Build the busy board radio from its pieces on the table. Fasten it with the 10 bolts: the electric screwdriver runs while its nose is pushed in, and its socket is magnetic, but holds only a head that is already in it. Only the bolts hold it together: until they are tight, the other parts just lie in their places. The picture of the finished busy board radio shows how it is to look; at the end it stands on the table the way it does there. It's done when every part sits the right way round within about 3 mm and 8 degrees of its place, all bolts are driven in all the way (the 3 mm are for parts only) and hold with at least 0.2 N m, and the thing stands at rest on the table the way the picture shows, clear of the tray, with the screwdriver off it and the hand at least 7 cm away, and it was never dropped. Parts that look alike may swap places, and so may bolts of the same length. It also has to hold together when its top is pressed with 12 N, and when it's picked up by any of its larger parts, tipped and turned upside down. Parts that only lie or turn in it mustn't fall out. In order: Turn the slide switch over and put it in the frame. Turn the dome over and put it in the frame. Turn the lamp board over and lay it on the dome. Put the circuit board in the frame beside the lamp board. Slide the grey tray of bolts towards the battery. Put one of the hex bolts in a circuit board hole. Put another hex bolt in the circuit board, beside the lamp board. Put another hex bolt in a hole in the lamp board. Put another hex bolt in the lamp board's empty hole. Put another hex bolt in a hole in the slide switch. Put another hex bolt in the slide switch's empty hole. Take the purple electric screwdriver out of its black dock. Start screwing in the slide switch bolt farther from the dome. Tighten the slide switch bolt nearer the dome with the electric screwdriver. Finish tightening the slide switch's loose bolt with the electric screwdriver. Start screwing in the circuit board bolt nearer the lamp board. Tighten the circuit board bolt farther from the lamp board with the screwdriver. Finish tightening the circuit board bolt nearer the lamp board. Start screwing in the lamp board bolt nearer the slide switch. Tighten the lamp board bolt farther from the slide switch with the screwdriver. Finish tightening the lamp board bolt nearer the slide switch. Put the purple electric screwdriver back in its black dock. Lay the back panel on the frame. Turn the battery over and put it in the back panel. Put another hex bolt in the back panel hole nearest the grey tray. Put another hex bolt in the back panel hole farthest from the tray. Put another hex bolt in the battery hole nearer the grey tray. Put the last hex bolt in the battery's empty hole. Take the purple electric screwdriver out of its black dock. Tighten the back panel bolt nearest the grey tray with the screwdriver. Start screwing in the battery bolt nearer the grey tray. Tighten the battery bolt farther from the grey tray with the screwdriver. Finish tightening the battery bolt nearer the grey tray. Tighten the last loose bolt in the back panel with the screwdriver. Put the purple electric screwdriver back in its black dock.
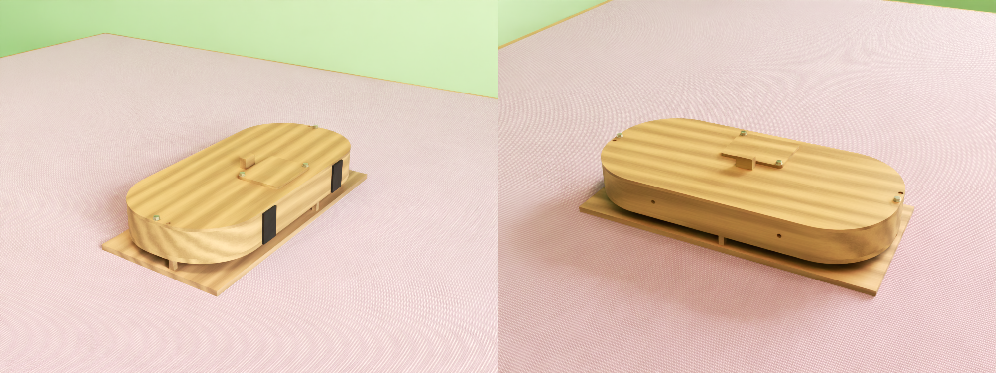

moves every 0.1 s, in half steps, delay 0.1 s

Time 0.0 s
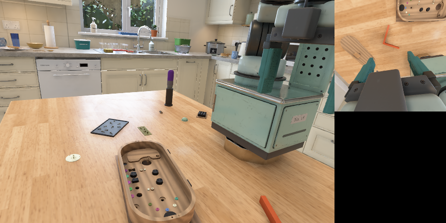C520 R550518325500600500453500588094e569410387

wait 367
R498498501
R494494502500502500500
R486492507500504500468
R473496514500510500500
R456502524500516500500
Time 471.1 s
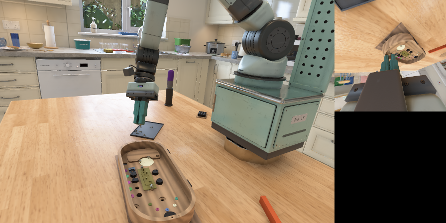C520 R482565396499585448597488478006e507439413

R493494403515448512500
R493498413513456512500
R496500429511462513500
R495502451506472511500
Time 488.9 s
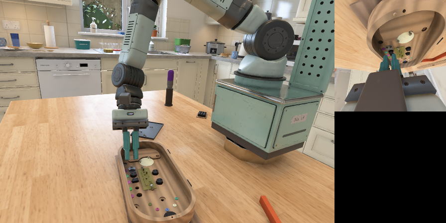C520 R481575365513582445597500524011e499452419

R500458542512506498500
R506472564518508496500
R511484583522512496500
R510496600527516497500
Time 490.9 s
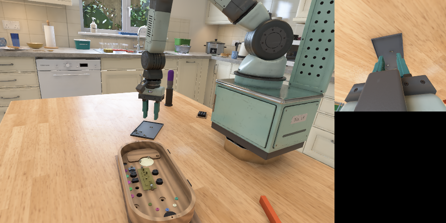C520 R489580446500600500597500475036e505443432

R500520500
R500512500
hold
hold
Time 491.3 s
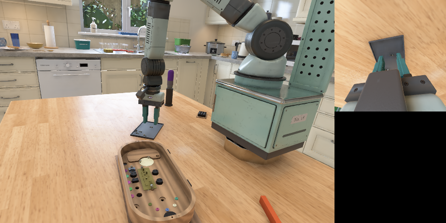C520 R489585446500600500597500475036e503447435

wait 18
R500500500500500500497
R502504499
R501510497
R503514497
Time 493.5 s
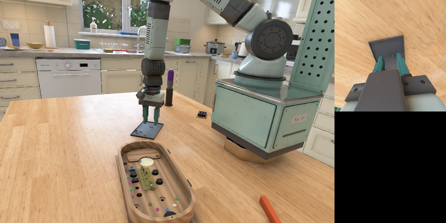C520 R489585446500600500597500475036e503447435

R502514499
R502512499
R502508499500500500497
hold
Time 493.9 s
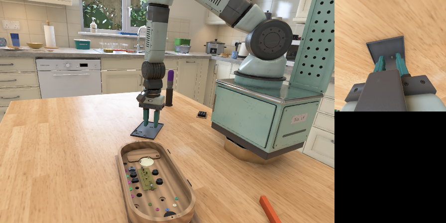C520 R489588446500600500597500475030e502449437

R500500500500500500497
hold
R500500500500500500497
R500500500
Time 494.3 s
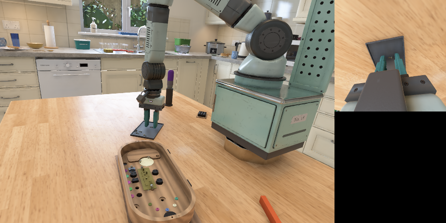C520 R489588446500600500597500475024e502449437

R500500500500500500497
hold
R500500500500500500497
hold
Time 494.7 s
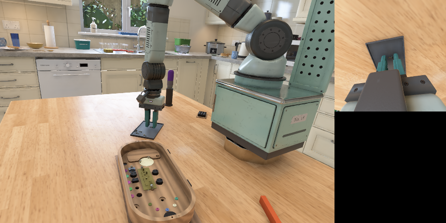C520 R489588446500600500597500475018e502449437

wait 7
R500502500
R500504500
R500506500
R502506499
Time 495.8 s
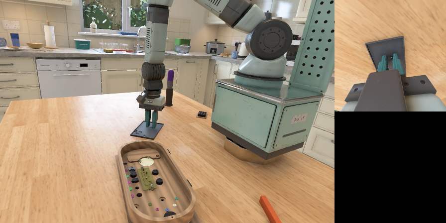C520 R489589446500600500597500475018e502450437

R503504501
R501504502
hold
R500504500
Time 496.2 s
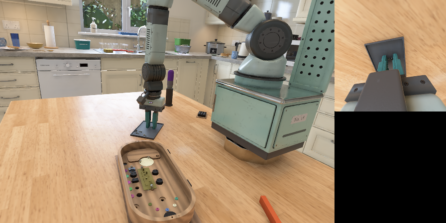C520 R490590446500600500597500475018e501451438

R500504500
R500500500
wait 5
R500500500500500500497
hold
hold
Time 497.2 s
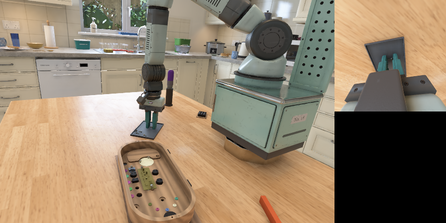C520 R490590446500600500597500475015e501451438

R500500500500500500497
hold
R500500500500500500497
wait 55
R500496500
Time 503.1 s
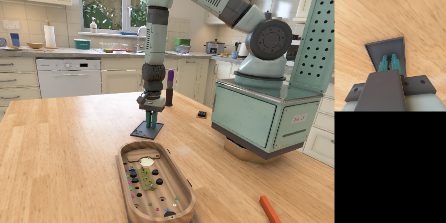C520 R490590446500600500597500475013e501451438

R500492500
R499490503500494500500
R498488507500486500500
R493486511500478500500
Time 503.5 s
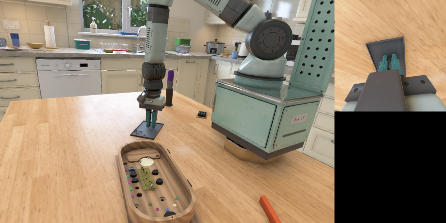C520 R490588446500600500597500478013e502450438

R491488516500470500500
R489496517500466500500
R490502519500466500500
R490508514500474500500
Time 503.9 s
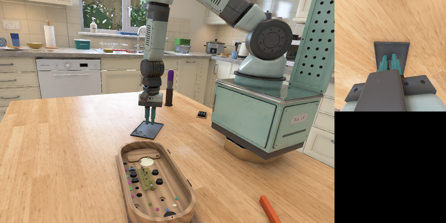C520 R488587449500600500600500499013e503448438

R495512510500484500500
R498512505
R499510503
R500508500
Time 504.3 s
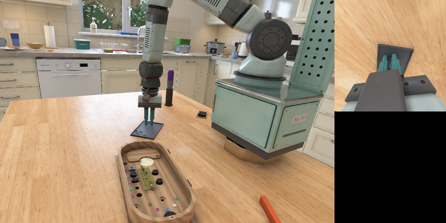C520 R487589451500600500600500509013e502450440

R499506498
hold
hold
hold
hold
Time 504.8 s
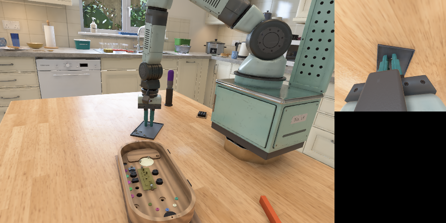C520 R486590451500600500600500509013e501451440

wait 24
R500500500500498500510
hold
hold
hold
hold
hold
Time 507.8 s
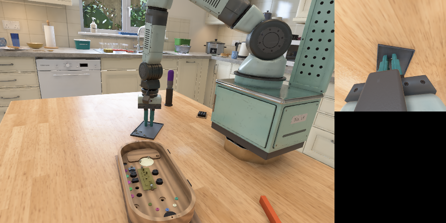C520 R486590451500600500599500510013e501451440

hold
hold
R500496500
R501486502
R503474501497502499500
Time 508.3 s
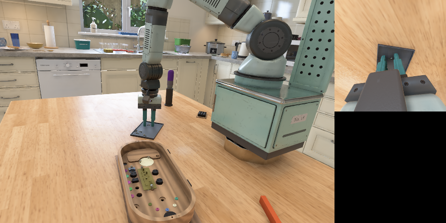C520 R486589451500600500599500510023e502450440

R502464499494504496500
R503458497487510492505
R506458494476516487500
R508466493465526485500
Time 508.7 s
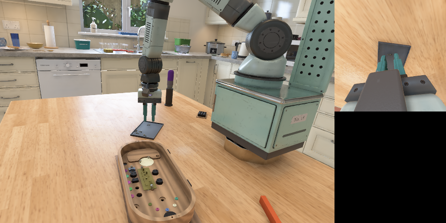C520 R487583451503600495600498507023e504446439

R509478490453534483500
R511486488445542483500
R507492485441546489500
R504492486440550498500
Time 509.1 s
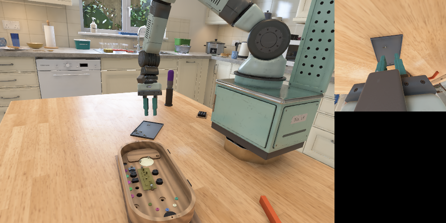C520 R489577449509593464598485487028e507447450

R499492492443554506500
R496492495450558514500
R493492498457564522500
R492492501465566527500
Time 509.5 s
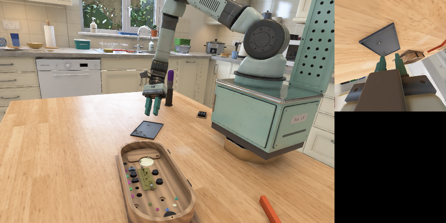C520 R489576447486571431588477458028e516455473

R493492505475568530500
R494492508485570531500e603548593
R493494511494572530500
R496498512503570527500e566564555
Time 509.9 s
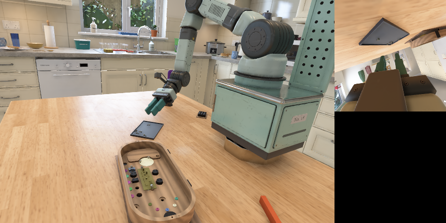C520 R487574448441551437564482425028e536464495

R498504513510568522500
R501514515514558516500
R503526514514544510500
R503532509510530505500
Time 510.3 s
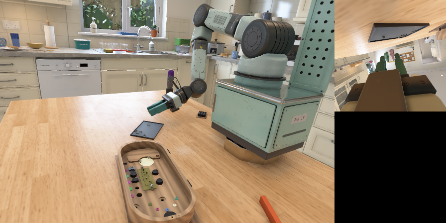C520 R486574451412541475525494403028e545478503

R503534503505516502500
R502530499503506501500
R502524499
R500514500
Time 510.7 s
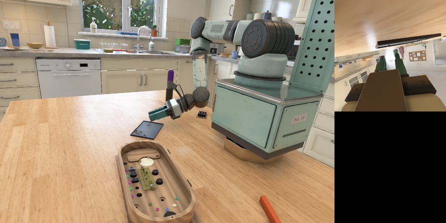C520 R487581452409539490511500401028e543490504

hold
hold
hold
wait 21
R500502500500502500486
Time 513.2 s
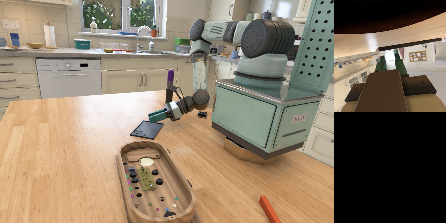C520 R487583452409539490511500401028e543492504

R500504500500504500500
R499506498500506500500e505518502
R497510497500506500500
R497514497500508500500
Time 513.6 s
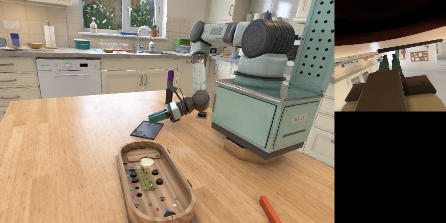C520 R487584452408539493508500400014e543494504

R497512499
R500508500
hold
R500502500
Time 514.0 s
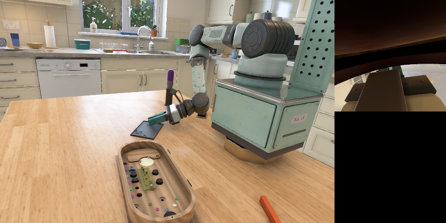C520 R487586451408539495505500400014e543498504

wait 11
R499502498
R499504498
hold
R500504500
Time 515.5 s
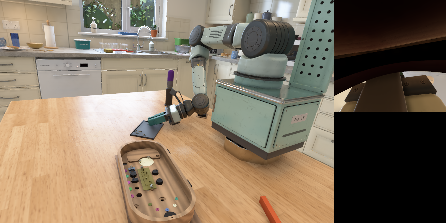C520 R486586451408539495505500400014e543499504

R500504500
R500504500
R500500500
hold
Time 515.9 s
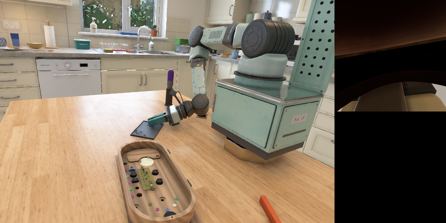C520 R486587451408539495505500400014e543499504

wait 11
R500500500500500500496
hold
hold
R500500500500500500497
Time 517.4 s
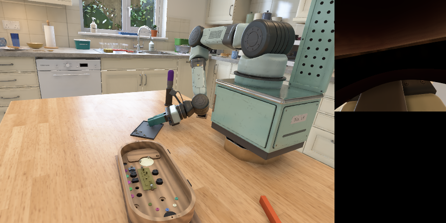C520 R486587451408539495505500400010e542499504

hold
R500500500500500500497
hold
hold
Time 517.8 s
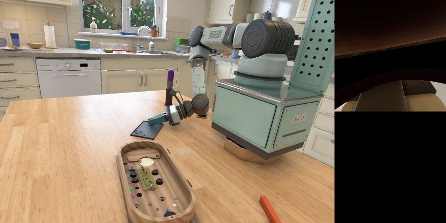C520 R486587451408539495505500400005e542499504

R500500500500500500505
hold
hold
hold
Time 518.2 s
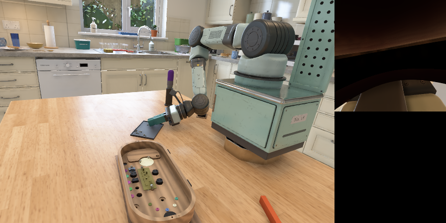C520 R486587451408539495505500400005e542499504

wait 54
R500498500
R500496500
R500492500499498496500
R499488496496492489500
R497488492493484479500
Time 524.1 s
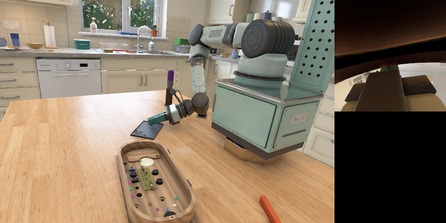C520 R486586451409541494506499400005e542497504

R495490491490474465500
R495494491490470453500
R495498493491470439500e467364448
R498502494496474429500
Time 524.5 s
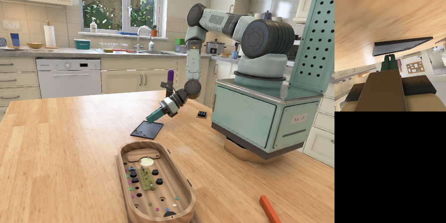C520 R485584449425562476522488403005e538477499

R497502499503482425500
R500500500511490424500
R501498502520498425500
R499494503528504429500e419454391
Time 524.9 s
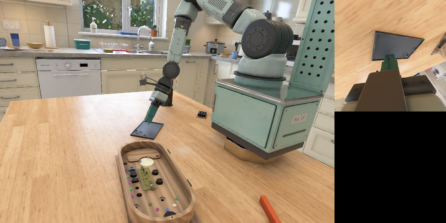C520 R485584449469591472524478405005e528456485

R498494505532510435500
R497498510534514446500e432498410
R498504507530514460500
R498510505524510472500
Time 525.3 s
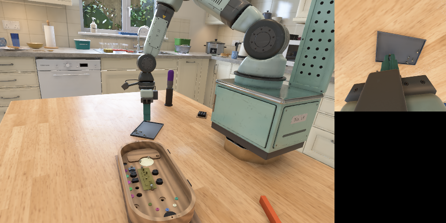C520 R485583450509599493509492401005e514450465

R499514503515504484500
R499514503506502494500
R501512502
R502508499500500500500
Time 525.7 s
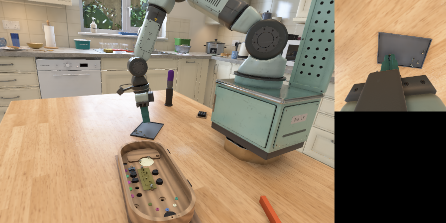C520 R484586451519598501505500400005e506454457

hold
hold
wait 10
R498504501
R498508501
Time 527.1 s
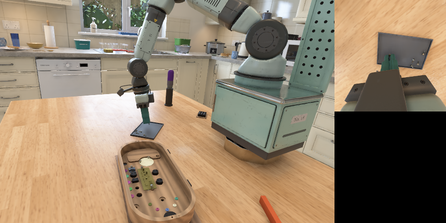C520 R484586450519598501505500400005e506454457

R498508501
hold
R500504500
R500504500
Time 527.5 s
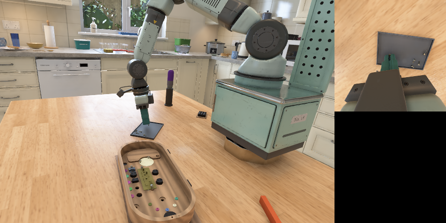C520 R484587451519598501505500400005e506455457

R500500500
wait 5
R500500500500500500515
hold
hold
hold
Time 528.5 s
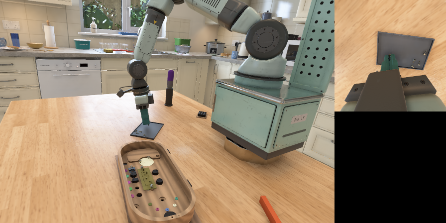C520 R484588450519598501505500400009e506455457

hold
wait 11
R500500500501500502500
R500500500500500517500
R498500501498500530500
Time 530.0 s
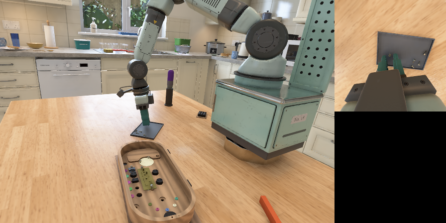C520 R484588450517598501505500400020e506455457

R499498498496500537500
R499498496496500537500
R501496497498500537500
R502496499498500537500
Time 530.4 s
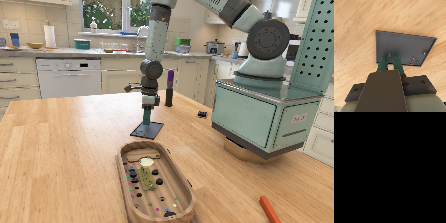C520 R484587450492600500505500400020e506449450

R500494500498500537500
R498494501498500535500
R497494499499500532500
R498496501498500530500
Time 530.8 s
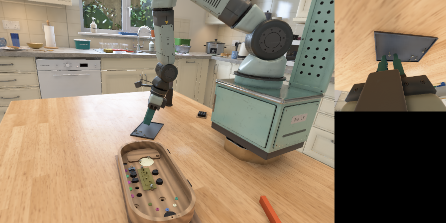C520 R484586450467594498505500400020e501450436

R498494501498500530500
R501494502499500528500
R501494502500500523500e492524518
R500496500499500520500
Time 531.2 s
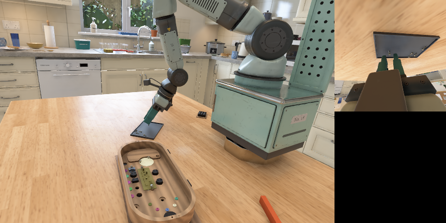C520 R484585451449586498505501400020e498456435

hold
hold
hold
hold
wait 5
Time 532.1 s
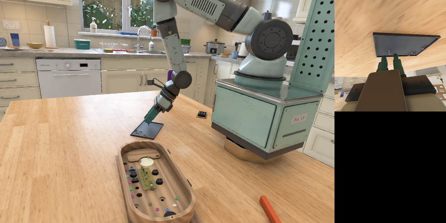C520 R484585451443582497505500400020e497459438

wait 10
R500500500500500500496
R500504500
R498506501
R498504501500500500496
R500502500
